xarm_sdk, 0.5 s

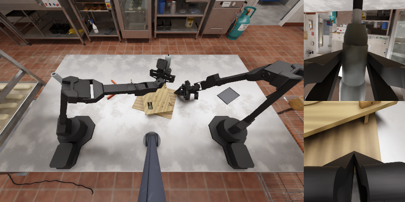R 343 -179 779, 17 73 -67, 97 -23 -1, 0. L 411 -97 958, 89 -42 -18, 42 91 -5, 29. Head 0 60. Camera -93 0 1412, 50 0 -87, 0 -100 0
right.set_servo_cartesian([343.4, -178.8, 779.0, -179.5, -48.2, 76.5])
right.set_gripper_position(0)
left.set_servo_cartesian([410.9, -97.3, 957.6, -165.9, 79.1, 169.0])
left.set_gripper_position(376)
head.move(0.0, 59.9)

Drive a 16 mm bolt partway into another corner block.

right.set_servo_cartesian([343.2, -179.0, 779.0, -179.5, -48.2, 76.5])
left.set_servo_cartesian([410.9, -97.3, 957.5, -165.4, 79.1, 169.5])
left.set_gripper_position(247)
